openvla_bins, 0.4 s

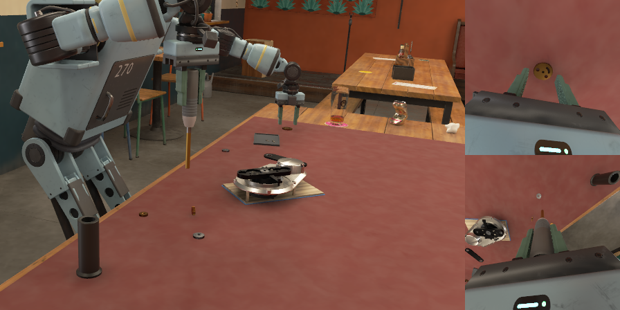R -90 -119 1149, -6 95 30, -75 15 -64, 31. L 227 -137 2237, -6 96 28, 99 1 17, 54. Base. Camera 532, 6 -96 -29

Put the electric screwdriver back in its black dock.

83 141 75 128 128 128 1 128 128 128 128 128 128 124 128 128 128
